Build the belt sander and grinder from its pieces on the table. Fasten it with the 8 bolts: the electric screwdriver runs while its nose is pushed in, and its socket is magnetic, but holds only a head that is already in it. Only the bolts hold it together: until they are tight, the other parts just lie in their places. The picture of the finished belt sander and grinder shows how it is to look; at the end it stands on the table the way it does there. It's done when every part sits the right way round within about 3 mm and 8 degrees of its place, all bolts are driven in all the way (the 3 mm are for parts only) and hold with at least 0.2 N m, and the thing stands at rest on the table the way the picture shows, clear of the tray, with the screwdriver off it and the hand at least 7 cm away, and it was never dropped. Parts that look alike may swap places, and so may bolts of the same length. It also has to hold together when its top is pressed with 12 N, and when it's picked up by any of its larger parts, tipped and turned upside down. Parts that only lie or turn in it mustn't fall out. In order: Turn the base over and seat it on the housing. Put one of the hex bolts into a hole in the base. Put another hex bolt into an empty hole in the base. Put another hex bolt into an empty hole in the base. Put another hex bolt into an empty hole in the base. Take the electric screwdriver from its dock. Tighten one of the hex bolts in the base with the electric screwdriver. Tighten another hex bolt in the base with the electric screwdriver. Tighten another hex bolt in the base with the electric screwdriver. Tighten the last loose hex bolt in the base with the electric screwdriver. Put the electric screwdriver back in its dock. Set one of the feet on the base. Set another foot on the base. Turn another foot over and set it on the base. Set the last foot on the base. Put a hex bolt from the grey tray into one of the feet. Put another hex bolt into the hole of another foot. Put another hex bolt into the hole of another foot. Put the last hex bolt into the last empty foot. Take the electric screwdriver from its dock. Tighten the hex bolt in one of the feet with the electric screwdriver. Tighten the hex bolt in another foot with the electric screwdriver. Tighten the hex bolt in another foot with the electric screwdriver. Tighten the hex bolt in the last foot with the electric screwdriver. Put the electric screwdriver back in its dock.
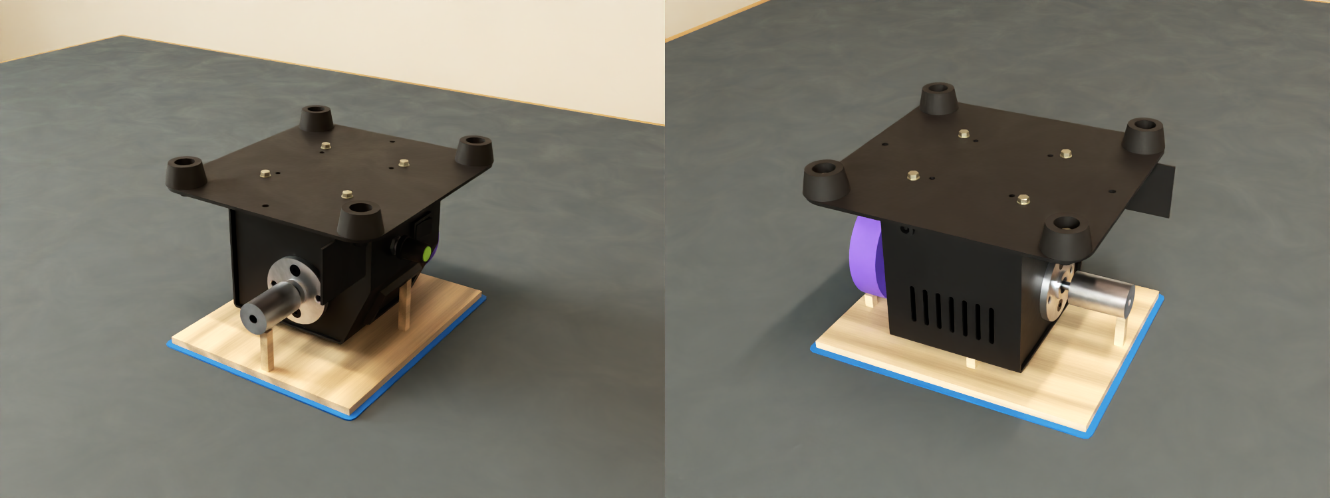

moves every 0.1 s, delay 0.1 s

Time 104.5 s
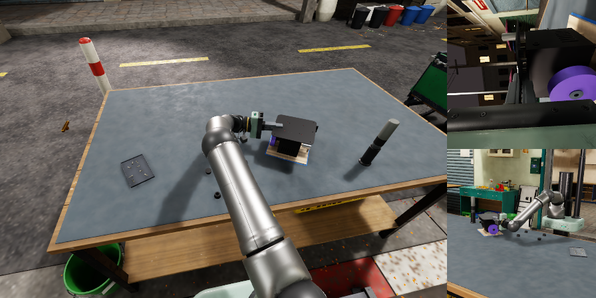C546 R562646420599496485504600499002e498603350

hold
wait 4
R500498500
R500496500
R500495500501500501500
R499495500501501502500
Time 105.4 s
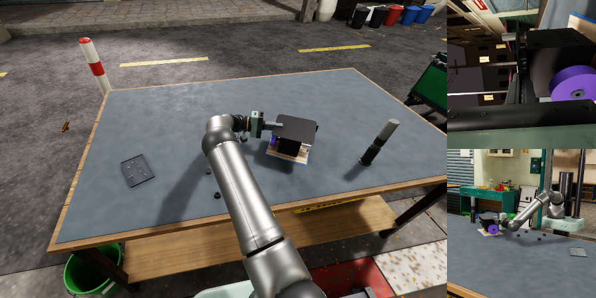C546 R562645420599498485502600500002e498602349

R499498500
R500501500
R500502500
R500501500
R500502500
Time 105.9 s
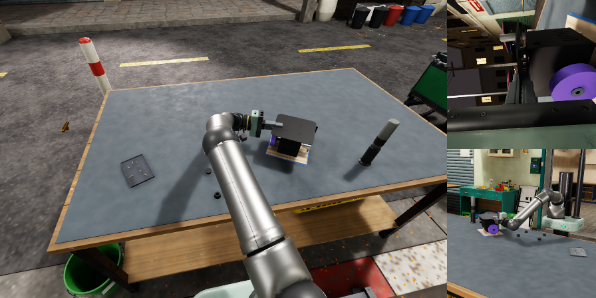C546 R562646420599500484500600500002e498602350

R500502500
R501503500
R501503499
R501502499
hold
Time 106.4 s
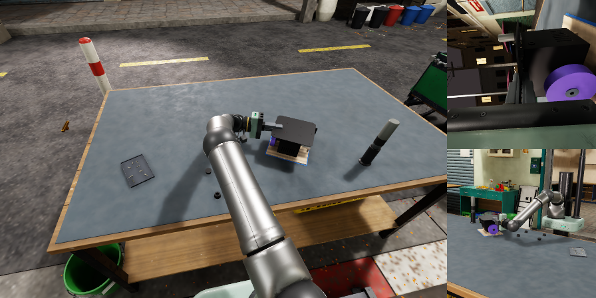C546 R562648420599500484500600500002e498603350

R501500499
R502500499
R502501499
R502501500
hold
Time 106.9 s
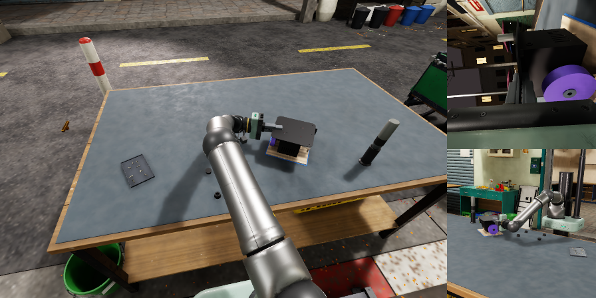C546 R562648420599499485501600500002e498604350

hold
R502500499
hold
Re492504498
hold
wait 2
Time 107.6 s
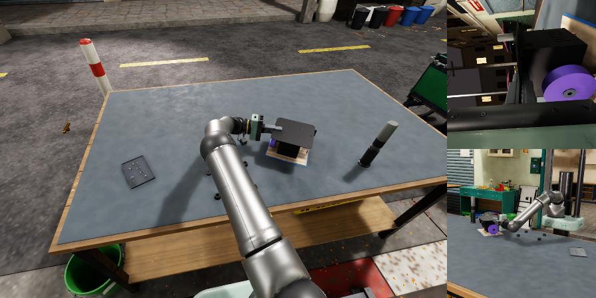C546 R562650420599499485501600500002e496607350

R502501499500500501516
hold
hold
hold
R495500501
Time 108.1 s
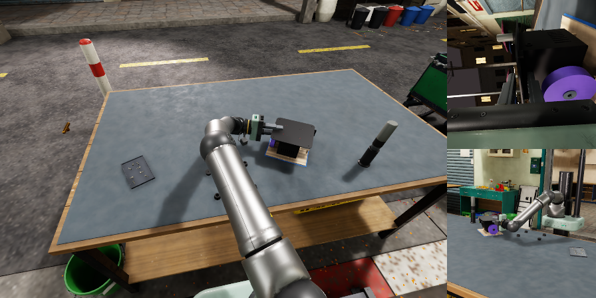C546 R563651419599500485500600500018e496606350

R488500503
R480500504
R475499504
R477496503501500504500
R485490502502500513500
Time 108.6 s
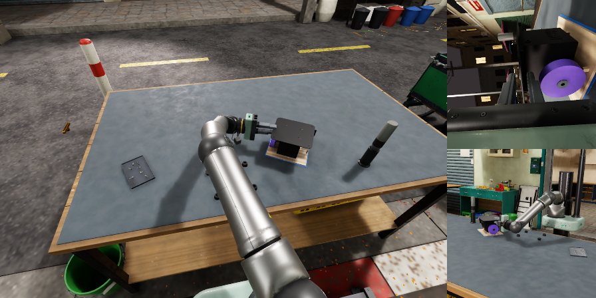C546 R553650421599501485499600500018e494608349

R493485501503500520500
R498485500504501523500
R500486500504501525500
R500487501504500526500
R499487501504500525500
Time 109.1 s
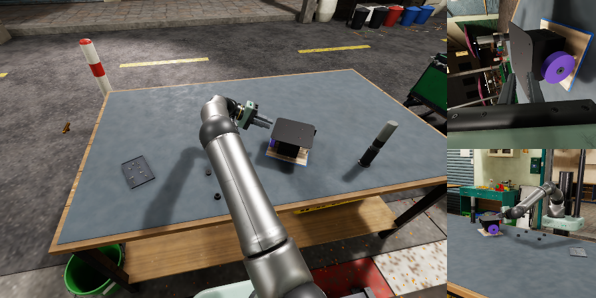C546 R550643422590541486460591507018e501584345

R498486501504500523500
R498486500503500519500
R498487500502500514500
R499491500501500508500
R500496500501500504500
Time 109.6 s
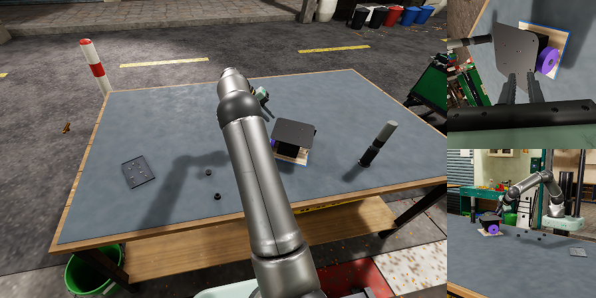C546 R549635422570570489430571511018e510570341

hold
R500500500
hold
hold
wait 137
R500503500499500497500
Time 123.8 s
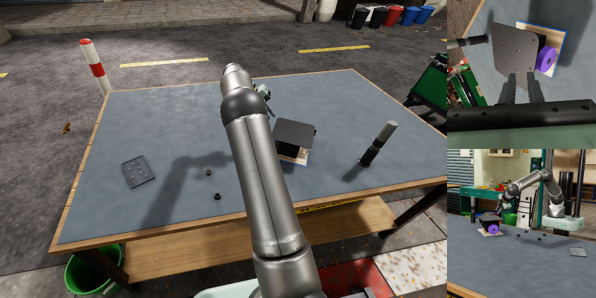C546 R549635422569572490429569512018e510570341

R500508499499500492500
R500513499498500487500
R501514499497500481500
R501515500496500477500
R501513501496500475500
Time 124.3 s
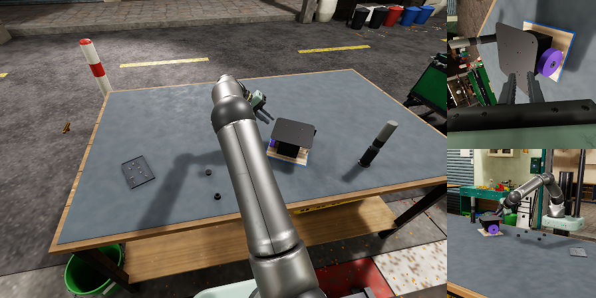C546 R549641421584553487448585508018e501582344

R501512501496500474500
R499512501496500473500
R501513500496500476500
R508515498497499481500
R515513497498499487500
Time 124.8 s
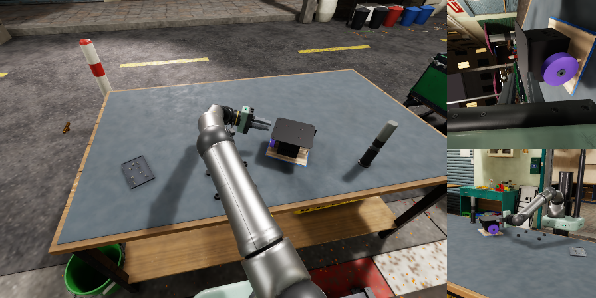C546 R550648422598508485492600501018e494607349

R520507497499500494500
R523502496
R521500496
R514500497
hold
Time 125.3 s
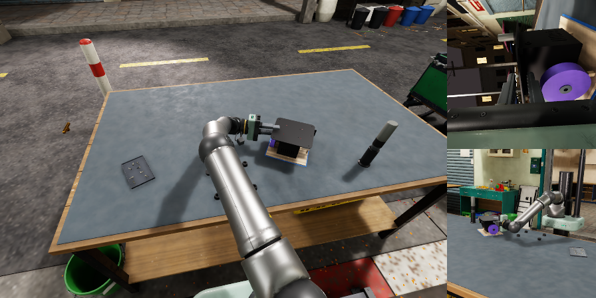C546 R561651420599499485501600500018e496607350

R501500499500500500482
hold
hold
hold
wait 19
R500501499500500500516
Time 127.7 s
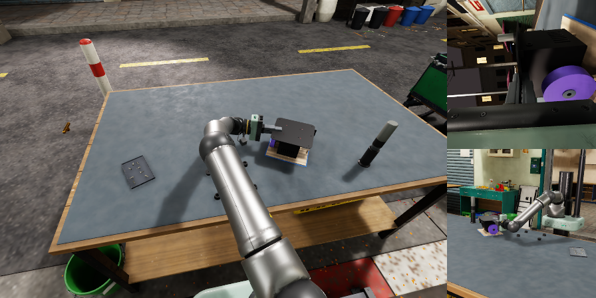C546 R562650419599499485501600500002e496607350

hold
hold
hold
R498500501
R491500502
R483501502
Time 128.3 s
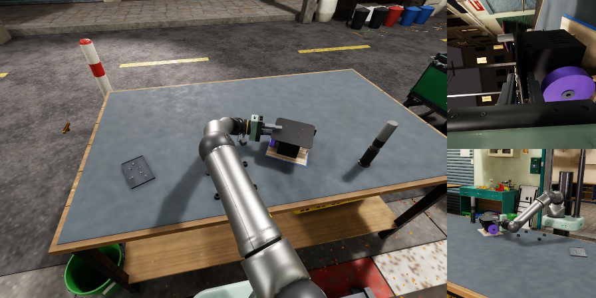C546 R561651419599499485501600500018e495607349

R476501503
R475499504500500502500
R481493504502501510500
R489487503503501518500
R496486502504500522500
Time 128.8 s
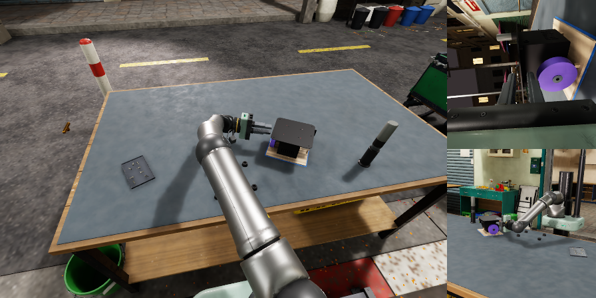C546 R550649421598510484490599502018e494602348

R499488501504500525500
R500488500504500526500
R500486500504500525500
R499485500504500523500
R499485500503500521500
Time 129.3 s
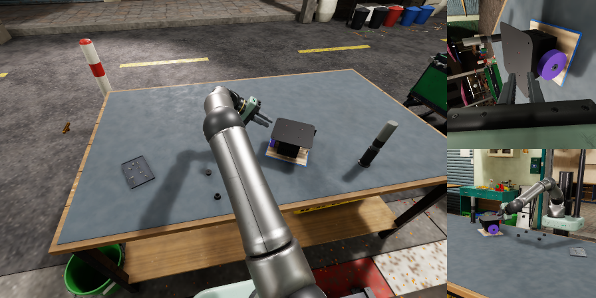C546 R549641422583554487446584509018e504578343

R499487500502500516500
R500490500502500511500
R500495500
R500499499500500502500
R500501500
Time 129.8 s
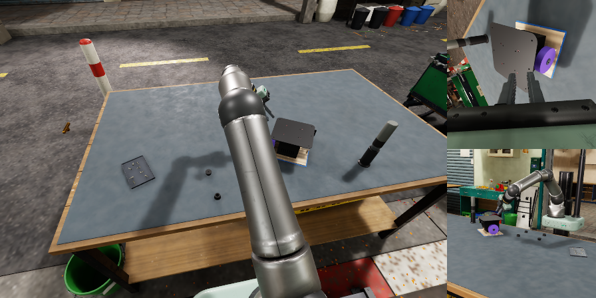C546 R548636422569572490429570511018e510570341

hold
hold
hold
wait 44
B500505500
B500518501
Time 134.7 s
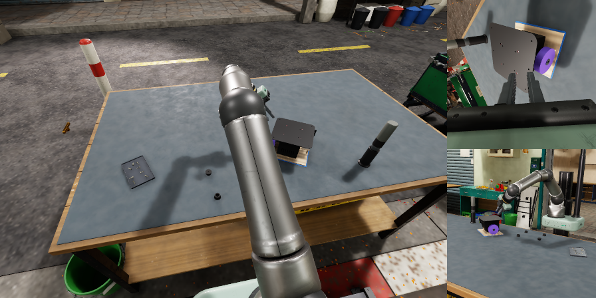C546 R548636422569572489429569511018e509570341

B500534501
B500543502
B500542502
B500531501
B500515500
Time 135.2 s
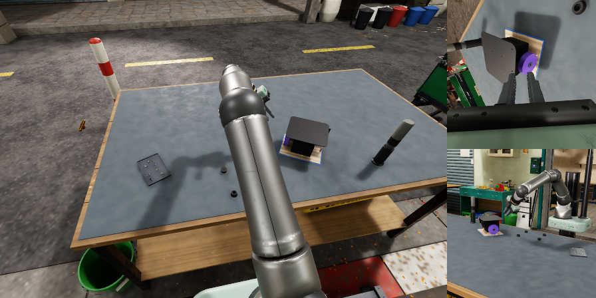C546 R548636422569572490429570511018e509570341

hold
hold
hold
hold
hold
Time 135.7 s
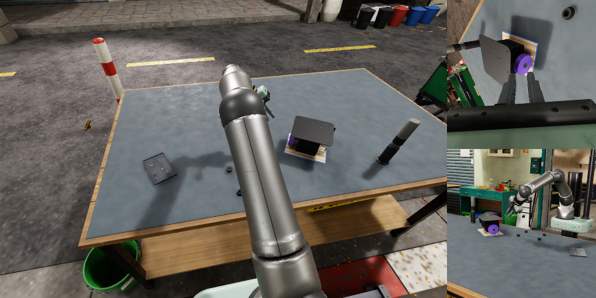C546 R548636422569572489429570511018e510570341

hold
hold
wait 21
R496497499
R491494497
R478499493499497502500
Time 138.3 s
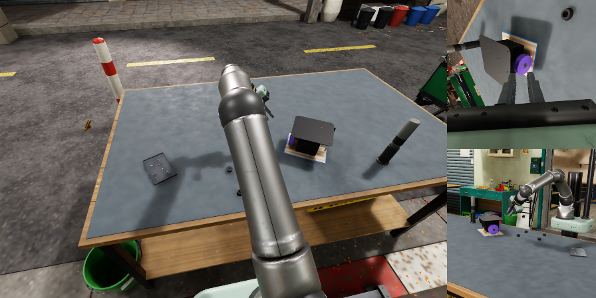C546 R546634421569572489429570511018e509569340

R464508490498493506540
R456511488497490508540
R454511487497488509540
R452510487497487511540
R450509488497486512540
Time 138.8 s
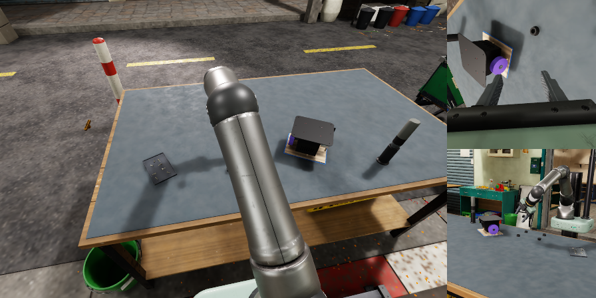C546 R523640415558581498419558493092e503561332

R450512488497485512518
R449515487497484513500
R450514486497485513500
R451512485498486513500
R451512485498486513500
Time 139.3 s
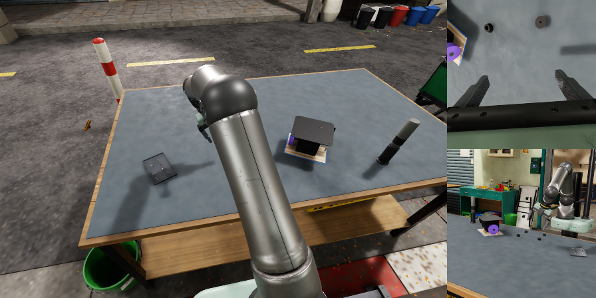C546 R495647407536593508414537465110e502555325

R451513485498486513500
R451513486499488513500
R451513485499489513500
R450511486499490512500
R450509487499491511500
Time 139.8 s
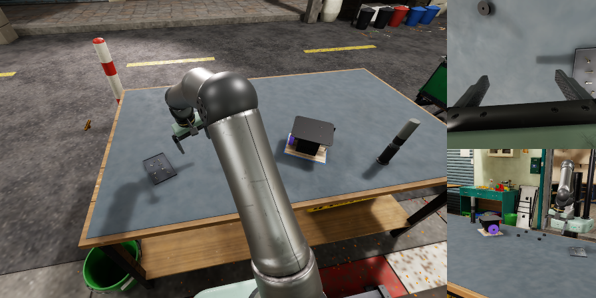C546 R467654399511599511418515445110e501553323

R450509487499492510500
R452511486499494509500
R455512486500496508500
R459511488500496506500
R469507491500497504500
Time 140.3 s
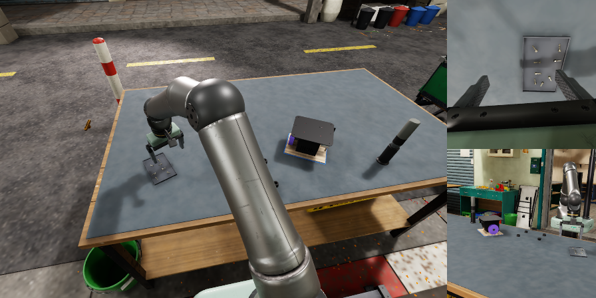C546 R441660391494599510424502436110e495558325

R480504495
R490502497500500501500
R497501499
hold
hold
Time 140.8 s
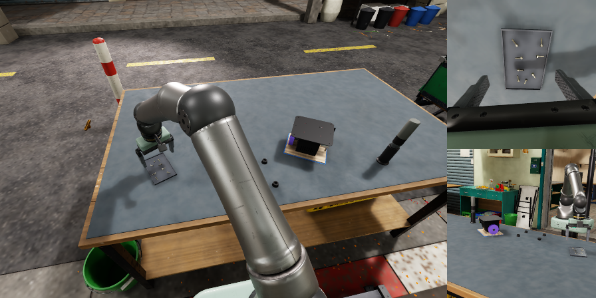C546 R435661390492599510424501435110e493559325

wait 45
R499501499
R497507495
R496511491499502500500
R498509493499510498500
R500505497499519497460
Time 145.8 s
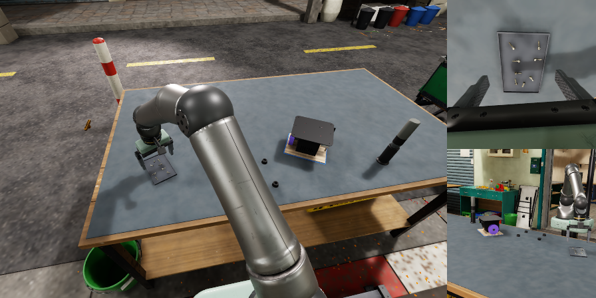C546 R434664387493599510422500438110e490560324

R501503498498524497460
R501502499498525498460
R500501499500525499460
R500501499500525499460
R500501500500525500486
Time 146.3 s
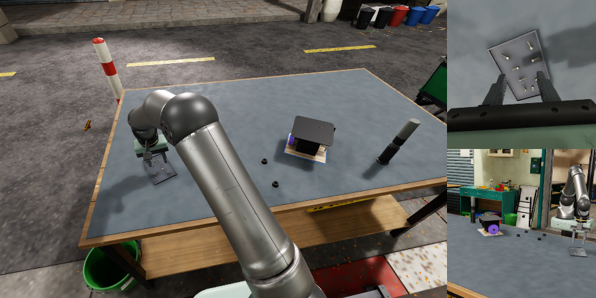C546 R434665386501600509402503480025e484562321

R500501501501525500500
R500501500501525500500
R500501500501525500500
R500501500501525500500
R500501500501525500500
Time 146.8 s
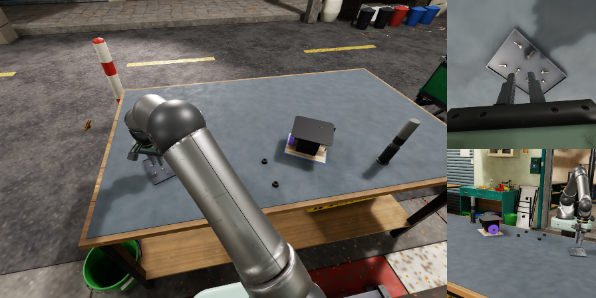C546 R434666387505599508404503528020e478564318

R500501500502525500500
R500500500502524500500
R500500499502522500500
R501503500502520500500
R501506499501513500500
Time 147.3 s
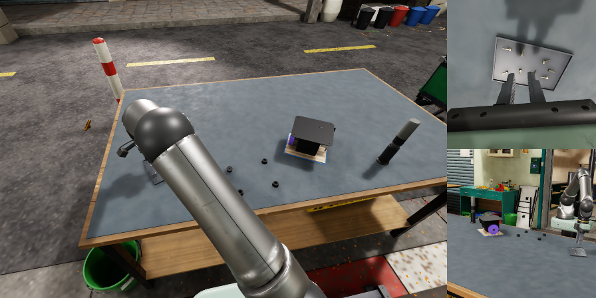C546 R434666387509599508427501568020e474565315

R501508500500506500500
R500506500
R500502500
hold
hold
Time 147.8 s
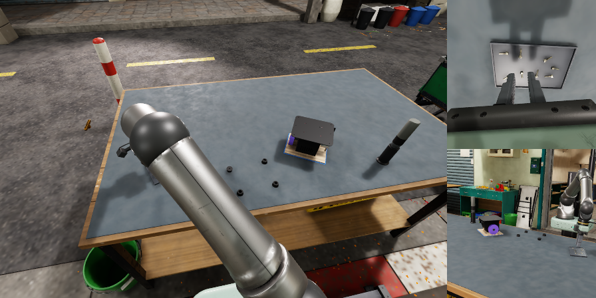C546 R435669387510599508433501575020e473567315

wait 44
R500501500
R500503500
R500505500500501500500
R500506500
R500505500
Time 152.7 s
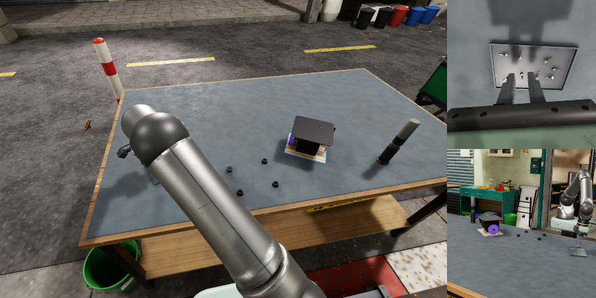C546 R435670387510599508434501575020e472568316

R500505500
R500505500
R500505500501500501491
R500505500
R500505500500500500500
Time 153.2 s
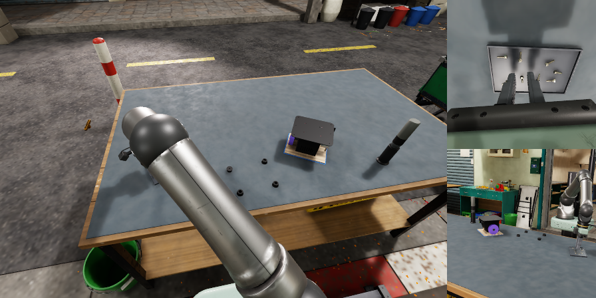C546 R435673387509599509434499575011e472568316

R500505501
R500505501
R500505500
R500504499
R500502500
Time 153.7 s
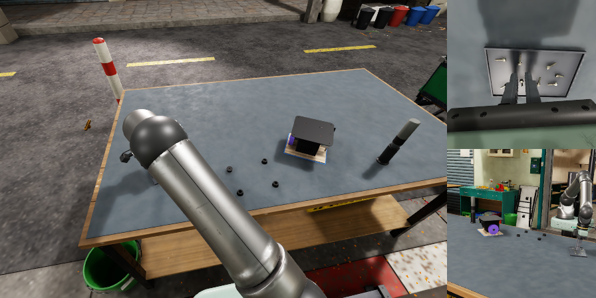C546 R435676387509599508434500575011e471570317

R500502500
R500502500
R500502500
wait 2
R500502500500500500489
hold
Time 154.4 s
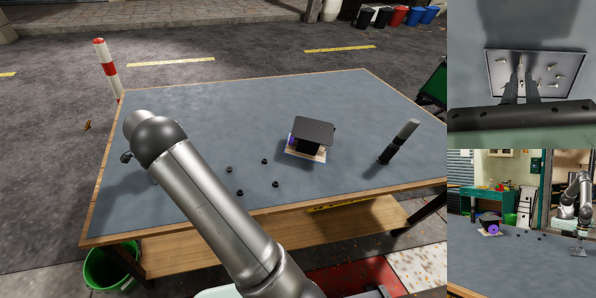C546 R435676387509599508434500575007e471570317

hold
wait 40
R500499500
R501490500499499500500
R508480501497497499500
R523477503494494498500
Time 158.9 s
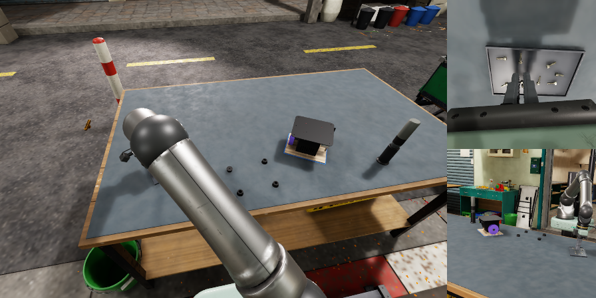C546 R436672387510599507432502574006e473568317

R537481506491491498500
R545487508489488497500
R547490508487486496500
R547491508486485496500
R548491508485484496500
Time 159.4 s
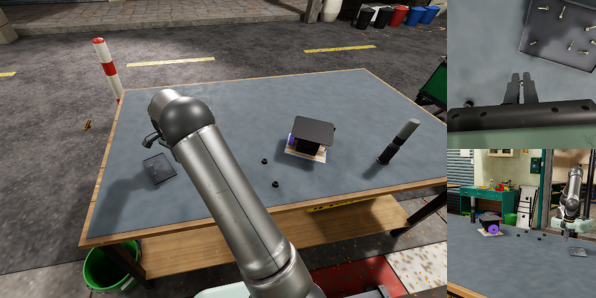C546 R460664391516598488418520553006e486565325

R549492507484483495500
R549492506483481495500
R549491506483481495500
R549491507483481494500
R548491507483481494500
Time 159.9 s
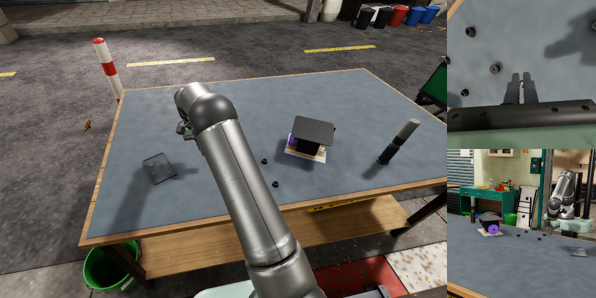C546 R488659394533588467409539511006e496571336

R548491507483481495500
R548489509483481495500
R547489509483481495500
R546491509483481494500
R546492509483481494500
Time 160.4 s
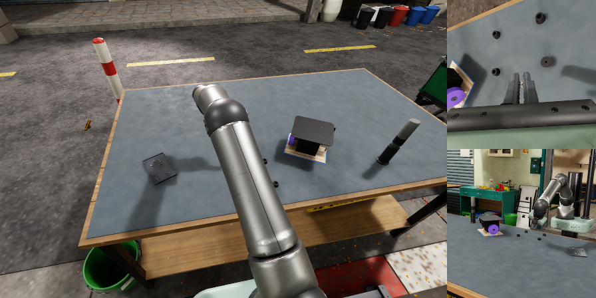C546 R515653399555571457417543465006e502578343

R546491510483480495500
R546488511483480495500
R547488512483481495500
R548489513483481495500
R550489513484481495500
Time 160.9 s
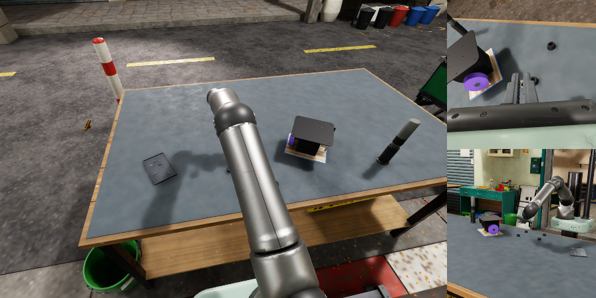C546 R541647405577551461441531425006e508582346

R550488513485481495500
R550488511485482495500
R548489510486484496500
R548490511488485496500
R548492512489487497500
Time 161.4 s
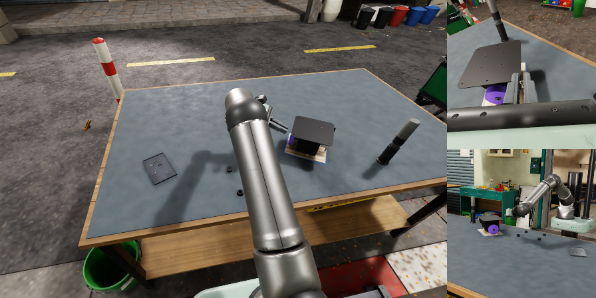C546 R569641412591535476471510405006e515578346

R545496512491489498500
R538501511493492498500
R522507507497495499500
R508510503
R502505501
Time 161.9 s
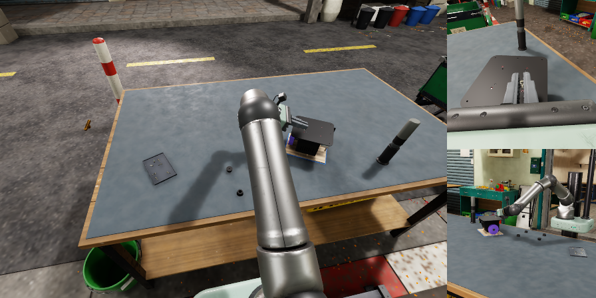C546 R586642416594530485484500401006e521580348

hold
hold
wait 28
R500501500
R500502500500500499500
R499503500501500499500
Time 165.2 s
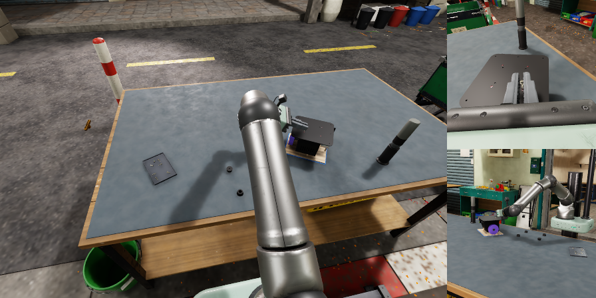C546 R586643416594530485484501401006e520580348

R499503500
R500501500501500500500
hold
R500500500
hold
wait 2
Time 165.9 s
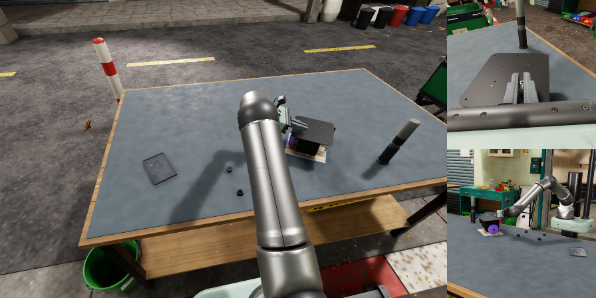C546 R586644416594530485484502401006e520581348

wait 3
R500500500500500499500
R500501500500500498500
hold
R500501500
hold
R500501500
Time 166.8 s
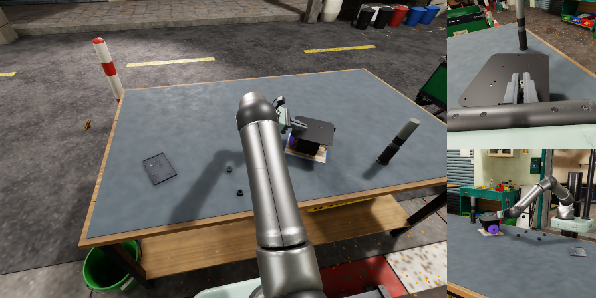C546 R586644416595528485484502401006e520582349

R500502499
hold
R500502500
hold
R500501500
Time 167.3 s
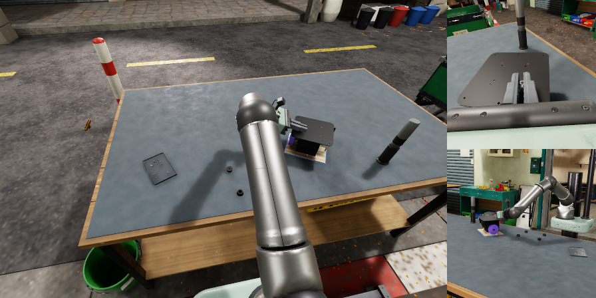C546 R586645416595528485484502401006e520582349

R500501500
R500502500499500500500
R500502500498500501500
R500502500
R500502500
